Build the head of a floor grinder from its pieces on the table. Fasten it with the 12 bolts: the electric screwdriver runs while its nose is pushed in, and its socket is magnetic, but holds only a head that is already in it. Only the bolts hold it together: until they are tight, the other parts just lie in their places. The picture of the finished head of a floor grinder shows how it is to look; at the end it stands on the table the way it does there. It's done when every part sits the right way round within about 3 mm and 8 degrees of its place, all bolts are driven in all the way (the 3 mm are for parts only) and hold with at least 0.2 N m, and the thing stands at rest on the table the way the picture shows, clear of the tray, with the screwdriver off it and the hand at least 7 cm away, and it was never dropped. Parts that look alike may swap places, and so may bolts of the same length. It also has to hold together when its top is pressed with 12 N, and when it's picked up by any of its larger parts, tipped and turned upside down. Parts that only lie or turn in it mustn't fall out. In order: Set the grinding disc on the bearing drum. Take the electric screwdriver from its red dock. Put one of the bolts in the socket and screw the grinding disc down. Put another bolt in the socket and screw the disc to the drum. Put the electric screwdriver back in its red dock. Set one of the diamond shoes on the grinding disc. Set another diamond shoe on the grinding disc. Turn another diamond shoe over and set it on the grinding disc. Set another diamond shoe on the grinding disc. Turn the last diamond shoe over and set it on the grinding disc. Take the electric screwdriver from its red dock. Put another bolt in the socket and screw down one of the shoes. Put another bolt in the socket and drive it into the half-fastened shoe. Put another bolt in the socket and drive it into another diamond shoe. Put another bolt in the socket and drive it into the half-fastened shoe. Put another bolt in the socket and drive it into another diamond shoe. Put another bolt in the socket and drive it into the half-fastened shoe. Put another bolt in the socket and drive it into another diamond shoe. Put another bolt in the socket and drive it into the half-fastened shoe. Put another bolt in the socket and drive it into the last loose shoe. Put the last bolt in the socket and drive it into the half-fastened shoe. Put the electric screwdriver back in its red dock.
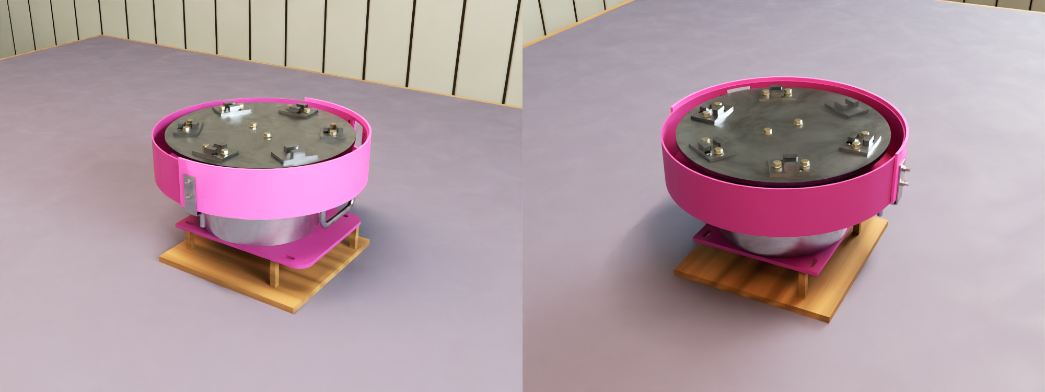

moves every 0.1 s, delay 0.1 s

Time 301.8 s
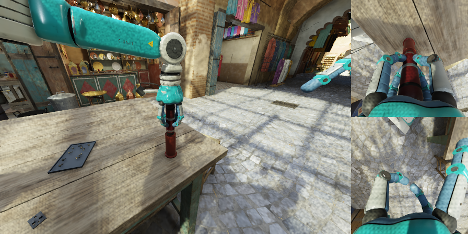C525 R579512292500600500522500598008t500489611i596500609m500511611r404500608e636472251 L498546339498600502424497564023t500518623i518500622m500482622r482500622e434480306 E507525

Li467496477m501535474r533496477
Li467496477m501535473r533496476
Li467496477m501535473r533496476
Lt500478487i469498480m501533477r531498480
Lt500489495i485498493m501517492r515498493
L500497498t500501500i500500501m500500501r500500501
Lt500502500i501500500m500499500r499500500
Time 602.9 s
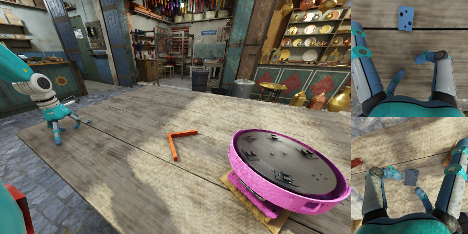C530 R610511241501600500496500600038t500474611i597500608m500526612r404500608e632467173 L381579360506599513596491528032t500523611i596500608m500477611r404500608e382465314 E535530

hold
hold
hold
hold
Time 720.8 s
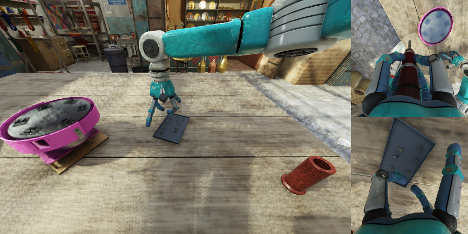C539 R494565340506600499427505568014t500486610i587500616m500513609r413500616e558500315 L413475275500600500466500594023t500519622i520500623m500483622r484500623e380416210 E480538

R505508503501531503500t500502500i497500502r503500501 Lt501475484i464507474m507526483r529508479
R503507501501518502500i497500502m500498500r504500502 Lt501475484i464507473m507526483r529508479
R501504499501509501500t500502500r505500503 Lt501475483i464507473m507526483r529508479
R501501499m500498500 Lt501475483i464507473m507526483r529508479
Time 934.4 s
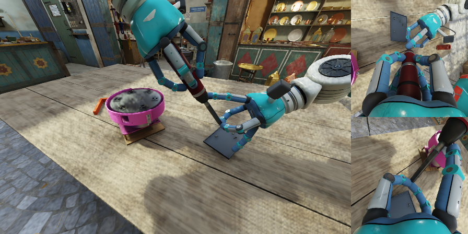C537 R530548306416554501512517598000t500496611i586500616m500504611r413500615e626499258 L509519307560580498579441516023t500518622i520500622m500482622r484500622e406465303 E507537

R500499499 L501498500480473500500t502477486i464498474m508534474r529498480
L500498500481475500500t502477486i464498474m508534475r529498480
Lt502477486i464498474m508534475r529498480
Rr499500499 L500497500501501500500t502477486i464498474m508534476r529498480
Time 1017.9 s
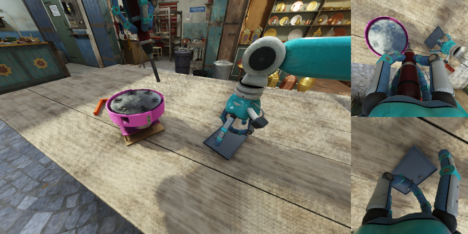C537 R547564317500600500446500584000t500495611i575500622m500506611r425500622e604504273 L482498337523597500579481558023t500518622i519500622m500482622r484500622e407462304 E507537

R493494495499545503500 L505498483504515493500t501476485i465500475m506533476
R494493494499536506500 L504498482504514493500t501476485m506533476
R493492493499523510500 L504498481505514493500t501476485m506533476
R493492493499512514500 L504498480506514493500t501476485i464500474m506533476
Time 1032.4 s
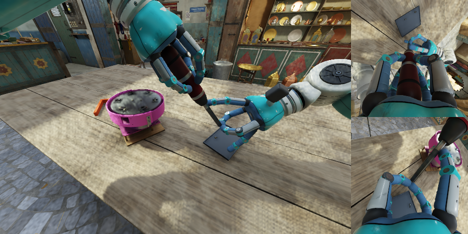C537 R530550306415553500512518598000t500495611i575500622m500506611r425500622e612528243 L509520307561579499533475591023t500519622i519500622m500482622r484500622e407499298 E507537

R500499499 Lt501475484i464501474m506533477r531501479
Lt501475484i464501474m506533477r531501479
R500499499t500498500m500502500 Lt501475484i464501474m506533477r531501479
Rt500498500m500503500 Lt501475484i464501474m506533477r531501479
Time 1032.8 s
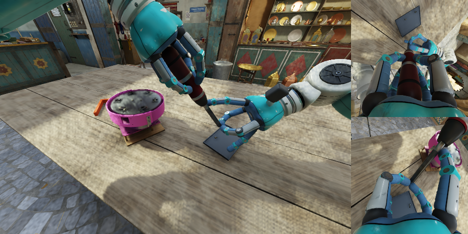C537 R530550306415553500512518598002t500493611i575500622m500508611r425500622e612528243 L509521307561579499533475591023t500519622i519500622m500482622r484500622e407499298 E507537

Rt500498500 Lt501475484i464501474m506533477r531501479
Lt501475484i464501474m506533477r531501479
Lt501475484i464501474m506533477r531501479
Rm500499500 Lt501475484i464501474m506533477r531501479
Rm500499500 Lt501475484i464501474m506533477r531501479
R502498499 Lt501475484i464501474m506533477r531501479
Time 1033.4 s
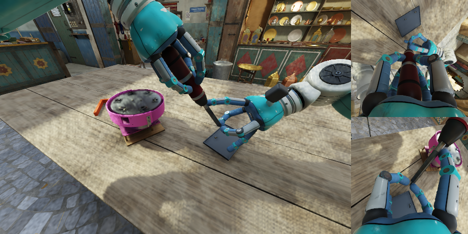C537 R530550306415553500512518598006t500491611i575500622m500510611r425500622e612528243 L509521307561579500533475591023t500519622i519500622m500482622r484500622e407499298 E507537

R505497499 L499497499t501475484i464501474m506533477r531501479
R511495498 L495497499t501475484i464501474m506533477r531501479
R516494498t500499500i505500498m500501500r495500498 L490496500t501475484i464501474m506533477r531501479
R519497500500500498500i513500493r488500494 L484492500t501475484i464501474m506533477r531501479
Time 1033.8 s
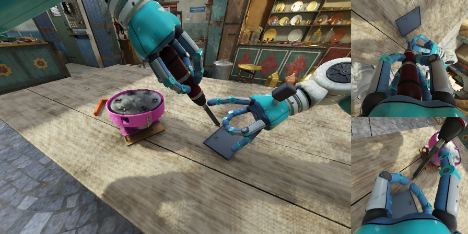C537 R534549305415553501512518598006t500491611i575500622m500510611r425500622e613527242 L508520307561579500533475591023t500519622i519500622m500482622r484500623e407499297 E507537

R519500502500500494500i514500492r484500490 L480488499t501475484i464501474m506533477r531501479
R514504506500500489500i513500491r487500491 L479483503500500501500t501475484i464501474m506533477r531501479
R506508510501499484500t500499500i510500493m500501500r493500495 L480478509500501503500t501475484i464501474m506533477r531501479
R501511513501499480500i507500494r495500496 L481478519500501508500t501475484i464501474m506533477r531501479
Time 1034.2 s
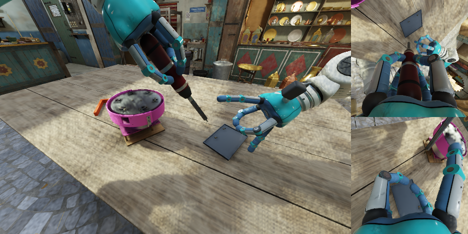C537 R541551308423563500514517598008t500490611i590500614m500511611r412500615e617524243 L499515308560580500534475591023t500518622i519500622m500482622r484500623e400496296 E507537

R499513515500500478500i505500496r496500497 L481481528500500512500t501475484i464501474m506533477r531501479
R498513517501500477500r497500497 L480486536500500515500t501475484i464501474m506533477r531501479
R497513517501499476500t500499500r497500497 L478491541500500517500t501475484i464501474m506533477r531501479
R497513516500499476500r497500497 L478493542500500517500t501475484i464501474m506533477r531501479
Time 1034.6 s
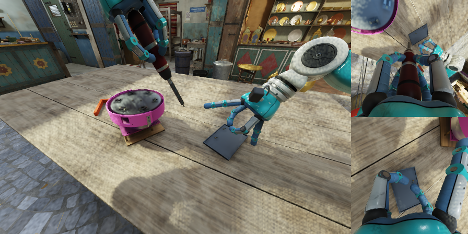C537 R541558315448585500517510598009t500489611i596500609m500511611r409500613e614517255 L490509322544590499538482591023t500518622i519500622m500482622r484500623e400484299 E507537

R497513516500499476500 L480494542500500517500t501475484i464501474m506533477r531501479
R497512515501499477500 L481494543501500518500t501475484i464501474m506533477r531501479
R497512513501499478500m500501500 L481494544501500518500t501475484i464501474m506533477r531501479
R497512510501499481500 L482495540501500516500t501475484i464501474m506533477r531501479
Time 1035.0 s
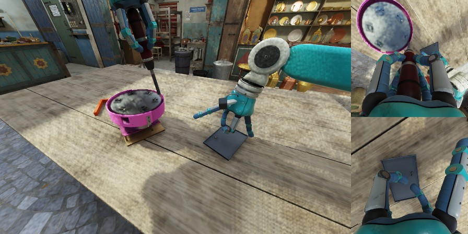C537 R541565322481598500518504598010t500488611i596500608m500511611r409500613e603512268 L481508342518598499542493591023t500518622i519500622m500482622r484500623e409474304 E507537

R497512508500500486500 L484497535501500513500t501475484m506533477r531501479
R498510505500500492500 L489499524501499509500t501475484m506533477r531501479
R499507502501500496500 L495500513501499506500t501475484i464501473m506533477r531501479
R500504499 L498500505t501475484i464501473m506533477r531501479
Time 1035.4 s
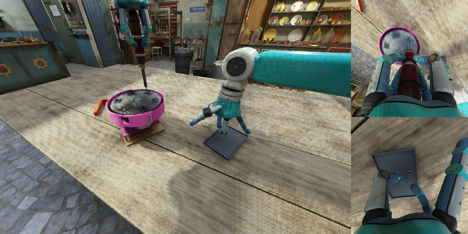C537 R541570325499600500518500598011t500488611i596500608m500512611r409500613e592509274 L474508355501600499542500591023t500518622i519500622m500482622r484500623e420467307 E507537

R500500499500500500500 Lt501475484i464501473m506533477r531501479
Lt501475484i464501473m506533477r531501479
Lt501475484i464501473m506533477r531501479
Lt501475484i464501473m506533477r531501479
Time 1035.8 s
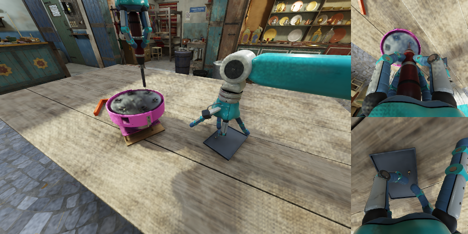C537 R540571325500600500518500598011t500488611i596500608m500512611r409500613e591510274 L474508356500600499542501591023t500518622i519500622m500482622r484500623e422467307 E507537

Lt501475484i464501473m506533477r531501479
Lt501475484i464501473m506533477r531501479
Lt501475484m506533477r531501479
Lt501475484m506533477r531501479
Lt501475484m506533477r531501479
Lt501475484m506533477r531501479
Lt501475484m506533477r531501479
L500498499t501475484m506533477r531501479
L501500500t501475484m506533477r531501479
L501503500t501475484m506533477r531501479
L500504500t501475484m506533477r531501479
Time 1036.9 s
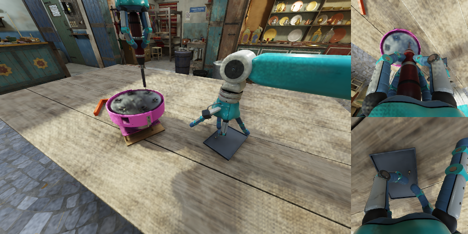C537 R540571325500600500518500598011t500488611i596500608m500512611r409500613e591510274 L474509356500600500542500591023t500518622i519500622m500482622r484500623e422467307 E507537

L499503500t501475483i464501473m506533476r531501478
L499502499t501475483i464501473m506533476r531501478
L500502498t501475484i464501474m506533477r531501479
L500502499t501476484i464501473m506533476r531501478
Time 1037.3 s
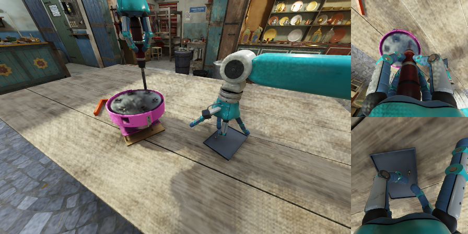C537 R540571325500600500518500598011t500488611i596500608m500512611r409500613e591510274 L474511357500600499542500591023t500518622i519500622m500482622r484500623e422468307 E507537

L500502499t501476484i464501473m506533476r531501478
Lt501476485i464501474m506533477r531501479
Lt501476485i465501475m506533477r531501479
L499501499t501476485i465501475m506533477r531501479
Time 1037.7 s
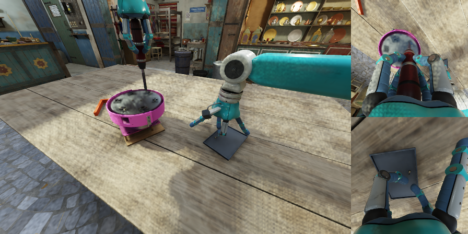C537 R540571325500600500518500598011t500488611i596500608m500512611r409500613e591510275 L474512357500600500542500591023t500518622i519500622m500482622r484500622e422469307 E507537

Lt501476484i465501474m506533476r531501478
Lt501476484i464501474m506533476r531501478
Lt501476484i464501474m506533476r531501478
Lt501476485i465501475m506533477r531501479
Lt501476485i465501475m506533477r531501479
Lt501476485i465501475m506533477r531501479
Lt501476484i464501474m506533476r531501478
Lt501476485i464501474m506533476r531501478
Lt501476484i465501474m506533476r531501478
L499499499t501476485i465501475m506533477r531501479
L499497499t501476485i465501475m506533477r531501479
L499496499t501476485i464501474m506533476r531501478
Lt501476485i464501474m506533476r531501478
Lt501476485i464501474m506533476r531501478
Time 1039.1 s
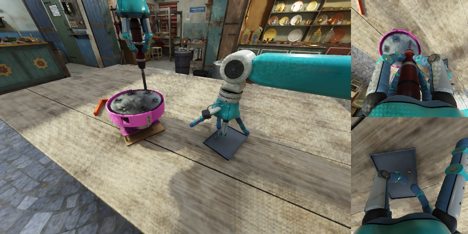C537 R540571325500600500518500598011t500488611i596500608m500512611r409500613e591510274 L474512357500600499542501591023t500518622i519500622m500482622r484500623e422468307 E507537

L501498499t501476485i464501474m506533476r531501478
L501499499t501476485i464501474m506533476r531501478
L500501499t501476485i464501474m506533476r531501478
L500501499t501476485i465501474m506533476r531501478
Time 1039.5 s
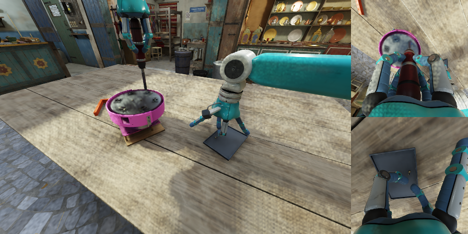C537 R540571325500600500518500598011t500488611i596500608m500512611r409500613e591510275 L474512357500600500542500591023t500518622i519500622m500482622r484500622e422469307 E507537

Lt501476485i465501475m506533476r531501478
Lt501476485i465501475m506533476r531501478
L499501499t501476485i464501474m506533476r531501478
Lt501476485i464501474m506533476r531501478
Lt501476485i465501474m506533476r531501478
Lt501476485i465501475m506533476r531501478
Lt501476485i465501475m506533476r531501478
Lt501476485i464501474m506533476r531501478
Lt501476485i464501474m506533476r531501478
Lt501476485i465501474m506533476r531501478
Lt501476485i465501475m506533476r531501478
L500500499t501476485i465501475m506533476r531501478
L500498498t501476485i464501474m505533476r531501478
L499497497t501476485i464501474m505533476r531501478
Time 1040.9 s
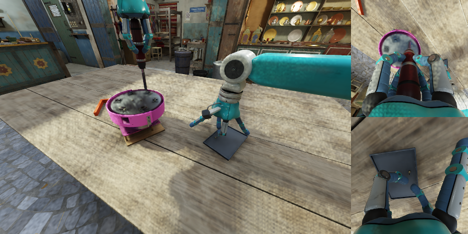C537 R540571325500600500518500598011t500488611i596500608m500512611r409500613e591510275 L474512357500600500542500591023t500518622i519500622m500482622r484500622e422469307 E507537

L498496498t501476485i464501474m505533476r531501478
L499497498t501476485i464501474m505533476r531501478
L500498498t501476485i465501474m505533476r531501478
L500500499t501476485i465501474m505533476r531501478
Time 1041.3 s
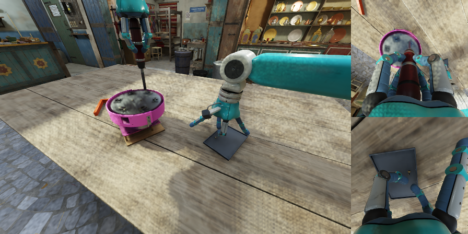C537 R540571325500600500518500598011t500488611i596500608m500512611r409500613e591510274 L474512356500600500542500591023t500518622i519500622m500482622r484500623e422469307 E507537

L500501499t501476485i464501474m505533476r531501478
Lt501476485i464501474m505533476r531501478
Lt501476485i465501475m505533476r531501478
Lt501476485i465501475m505533476r531501478
Lt501476485i465501475m505533476r531501478
Lt501476485i464501474m505533476r531501478
Lt501476485i464501474m505533476r531501478
Lt501476485i465501475m505533476r532501478
Lt501476485i465501475m505533476r532501478
Lt501476485i465501475m505533476r532501478
Lt501476485i465501474m505533476r532501477
Lt501476485i464501474m505533476r532501477
Lt501476485i465501475m505533476r532501478
Lt501476485i465501475m505533476r532501478
L500498499t501476485i465501475m505533476r532501478
L500497499t501476485i465501474m505533476r532501477
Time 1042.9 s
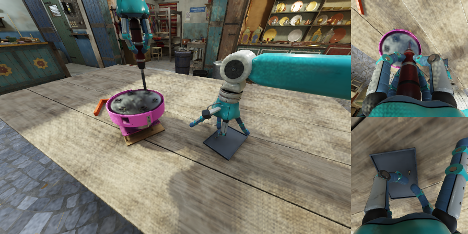C537 R540571325500600500518500598011t500488611i596500608m500512611r409500613e591510275 L474512356500600500542500591023t500518622i519500622m500482622r484500622e421469307 E507537

L500496499t501476485i464501474m505533476r532501477
L500496499t501476485i464501474m505533476r532501477
L500497499t501476485i465501474m505533476r532501477
L500500500t501476485i465501475m505533476r532501478
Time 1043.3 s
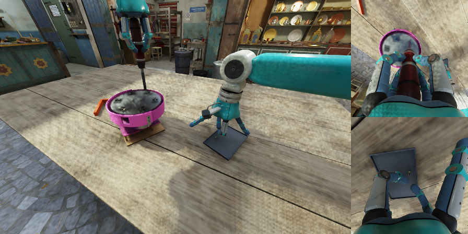C537 R540571325500600500518500598011t500488611i596500608m500512611r409500613e591510275 L474511356500600499542501591023t500518622i519500622m500482622r484500622e422468307 E507537

L500502500t501476485i465501474m505533476r532501477
L500502499t501476485i464501474m505533476r532501477
Lt501476485i464501474m505533476r532501478
Lt501476485i464501474m505533476r532501477
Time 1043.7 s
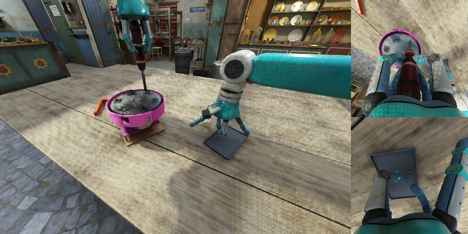C537 R540571325500600500518500598011t500488611i596500608m500512611r409500613e591510275 L474513356500600499542501591023t500518622i519500622m500482622r484500622e422469307 E507537

Lt501476485i465501474m505533476r532501477
Lt501476485i465501474m505533476r532501477
Lt501476485i465501474m505533476r532501477
Lt501476485i464501474m505533476r532501477
Lt501476485i464501474m505533476r532501477
Lt501476485i464501474m505533476r532501477
Lt501476485i465501475m505533476r532501478
Lt501476485i465501475m505533476r532501477
L500499499t501476485i464501474m505533476r532501477
L500502499t501476485i464501474m505533476r532501477
L500502498t501476485i464501474m505533476r532501477
Lt501476485i465501475m505533476r532501477
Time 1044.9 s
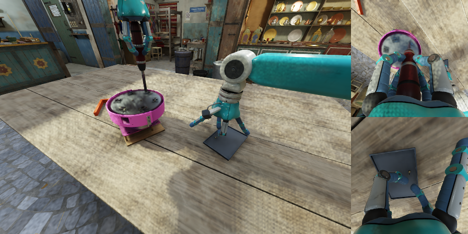C537 R540571325500600500518500598011t500488611i596500608m500512611r409500613e591510275 L474513357500600500542500591023t500518622i519500622m500482622r484500622e422469307 E507537

Lt501476485i465501475m505533476r532501477
Lt501476485i465501475m505533476r532501477
Lt501476486i465501475m505533476r532501478
L499503499t501476486i465501475m505533476r532501478
Lt501476485i465501474m505533475r532501477
Lt501476485i465501475m505533476r532501478
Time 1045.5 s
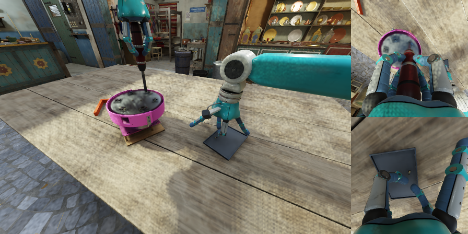C537 R540571325500600500518500598011t500488611i596500608m500512611r409500613e591510275 L474514356500600500542500591023t500518622i519500622m500482622r484500622e421470307 E507537

L500503499t501476485i465501475m505533476r532501477
Lt501476485i465501475m505533476r532501477
L499503499t501476485i465501475m505533476r532501477
L499504499t501476485i465501475m505533476r532501477
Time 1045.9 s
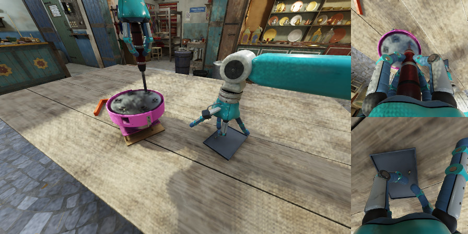C537 R540571326500600500518500598011t500488611i596500608m500512611r409500613e591510275 L474514356500600500542500591023t500518622i519500622m500482622r484500622e422470307 E507537

Lt501476485i465501475m505533476r532501477
Lt501476485i465501475m505533476r532501477
Lt501476485i465501475m505533476r532501477
Lt501476485i465501475m505533476r532501477
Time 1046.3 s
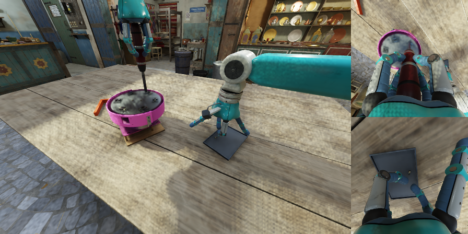C537 R540571325500600500518500598011t500488611i596500608m500512611r409500613e591510275 L474514356500600500542500591023t500518622i519500622m500482622r484500622e421470307 E507537

L499504499t501476485i465501475m505533476r532501477
Lt501476485i465501475m505533476r532501477
Lt501476485i465501475m505533476r532501477
Lt501476485i465501475m505533476r532501477
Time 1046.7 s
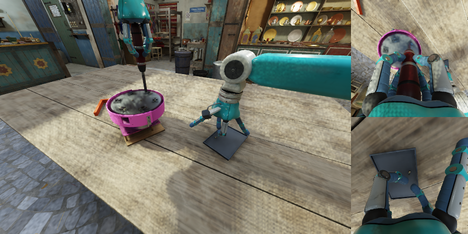C537 R540571325500600500518500598011t500488611i596500608m500512611r409500613e591510275 L474514356500600500542500591023t500518622i519500622m500482622r484500622e421470307 E507537

R499502499500498500500 Lt501476485i465501475m505533476r532501477
R498506499500496500500 Lt501476485i465501475m505533476r532501477
R498509498500495500500 L499504499t501476485i465501475m505533476r532501477
R499510497500495500500 Lt501476485i465501475m505533476r532501477
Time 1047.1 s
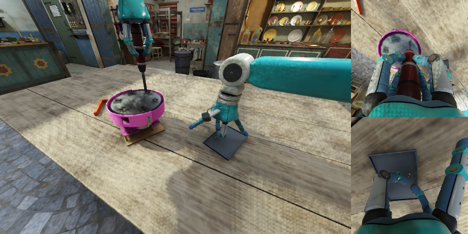C537 R540574325500600500515500599011t500488611i596500608m500512611r409500613e591510275 L474514356500600500542500591023t500518622i519500622m500482622r484500622e421470307 E507537

R499509498500496500500 Lt501476485i465501475m505533476r532501477
R499507500500496500500 Lt501476485i465501475m505533476r532501477
R499505500500497500500 Lt501476485i465501475m505533476r532501477
R500504499 L500504499t501476485i465501475m505533476r532501477
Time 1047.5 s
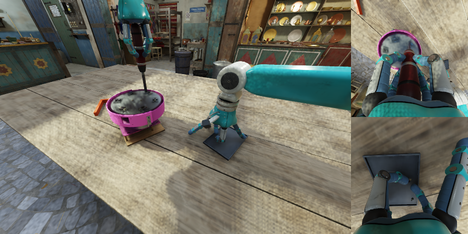C537 R540578325500600500508500600011t500488611i596500608m500512611r409500613e590512274 L474515356500600500542500591023t500518622i519500622m500482622r484500622e421470307 E507537

R500503499 Lt501476485i465501475m505533476r532501477
R500503500 L499504499t501476485i465501475m505533476r532501477
R500503500 Lt501476485i465501475m505533476r532501477
R500505499r495500496 Lt501476485i465501475m505533476r532501477
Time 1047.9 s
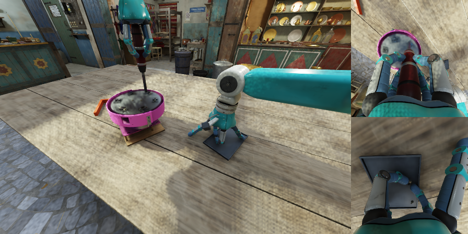C537 R540580325500600500508500600010t500488611i596500608m500512610r409500613e589513274 L474515357500600500542500591023t500518622i519500622m500482622r484500622e422470307 E507537

R500506498 Lt501476485i465501475m505533476r532501477
Rt500504501m500497502r495500496 Lt501476485i465501475m505533476r532501477
Rt500504501m500498502r497500497 Lt501476485i465501475m505533476r532501477
L499505500t501476485i465501475m505533476r532501477
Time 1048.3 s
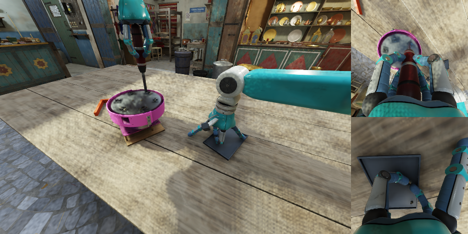C537 R540580325500600501508499600006t500490610i596500608m500509609r406500610e589513274 L474515357500600500542500591023t500518622i519500622m500482622r484500622e421470307 E507537

R501505498t500504501m500498502 Lt501476485i465501475m505533476r532501477
Rt500504501m500498502 Lt501476485i465501475m505533476r532501477
R501505498499500500500t500504501m500498502 Lt501476485i465501475m505533476r532501477
R501504498t500499500m500501500 Lt501476485i465501475m505533476r532501477
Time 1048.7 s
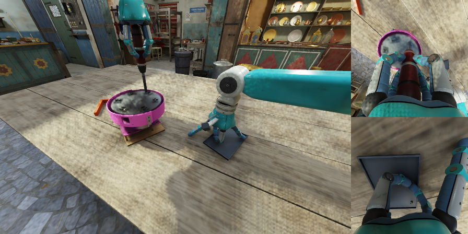C537 R540580326500600501508499600000t500495611i596500608m500507610r406500611e589513274 L474515357500600500542500591023t500518622i519500622m500482622r484500622e421470307 E507537

R500500498t500502498i498500501m500496497r499500499 Lt501476485i465501475m505533476r532501477
R500495498i497500503r501500500 Lt501476485i465501475m505533476r532501477
R500487499i495500504r501500501 L500504499t501476485i465501475m505533476r532501477
R500483499t500503498i495500504m500495497r501500501 Lt501476485i465501475m505533476r532501477
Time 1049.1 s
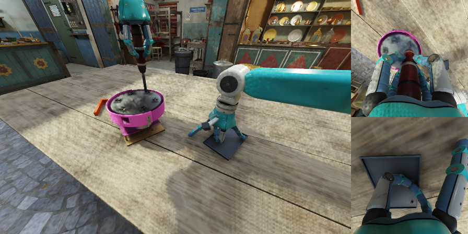C537 R540579325500600500508500600000t500495610i595500610m500507610r408500612e589513273 L474515357500600500542500591023t500518622i519500622m500482622r484500622e421470307 E507537

R500489499i495500504m500494496r501500501 L499504499t501476484i465501475m505533476r532501477
Rt500504498i495500504m500495497r502500501 Lt501476484i465501475m505533476r532501477
Rt500504497i494500504m500494496r503500502 Lt501476485i465501475m505533476r532501477
Rt500505497m500493496 Lt501476485i465501475m505533476r532501477
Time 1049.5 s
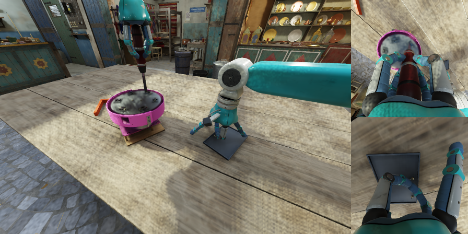C537 R540575325500600500508500600000t500497610i589500615m500506609r410500614e590511274 L474515357500600500542500591023t500518622i519500622m500482622r484500622e422470307 E507537

R499498500t500505496i496500502m500492494r505500503 Lt501476485i465501476m505533476r532501477
Rt500504497i495500503m500494496r506500504 Lt501476485i465501476m505533476r532501477
Rt500503498i494500503m500495497 Lt501476485i465501476m505533476r532501477
Rt500502499i494500503m500497498r506500503 Lt501476485i465501476m505533476r532501477
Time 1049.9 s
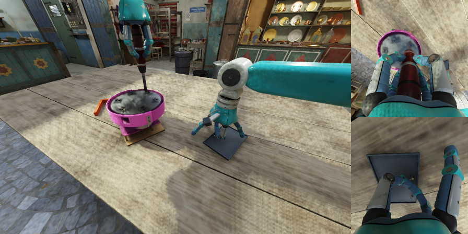C537 R540575325500600500508500600000t500497610i583500618m500505609r415500617e590511274 L474515357500600500542500591023t500518622i519500622m500482622r484500622e422471307 E507537

Rt500501500i497500502m500497499r503500502 Lt501476485i465501476m505533476r532501477
Ri501500500m500498499r502500501 L499504499t501476485i465501476m505533476r532501477
Ri503500498m500498499r499500499 Lt501476485i465501476m505533476r532501477
Ri504500497m500498499r497500498 Lt501476485i465501476m505533476r532501477
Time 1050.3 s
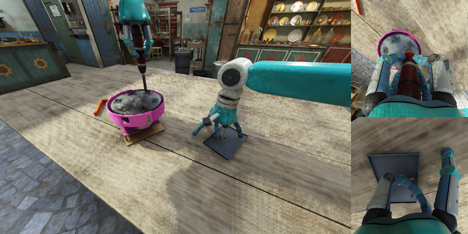C537 R540575325500600500508500600000t500496611i580500620m500506610r419500619e590511274 L474515357500600500542500591023t500518622i519500622m500482622r484500622e422471307 E507537

Rt500502498i505500497m500497498r495500497 Lt501476485i465501476m505533476r532501477
Rt500505496i504500498m500493495r497500498 Lt501476485i465501476m505533476r532501477
Rt500507494i499500501m500490492r502500501 Lt501476485i465501476m505533476r532501477
Ri495500503r505500503 Lt501476485i465501476m505533476r532501477
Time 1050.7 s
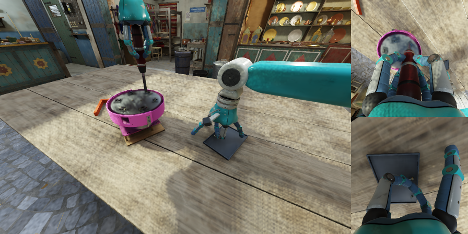C537 R540575325500600500508500600000t500497610i585500617m500505610r416500617e590511274 L474515357500600500542500591023t500518622i519500622m500482622r484500622e422471307 E507537

Rr506500503 Lt501476485i465501476m505533476r532501477
Ri495500502r506500503 Lt501476485i465501476m505533476r532501477
Ri496500502 Lt501476485i465501476m505533476r532501477
Ri496500502r503500502 Lt501476485i465501476m505533476r532501477
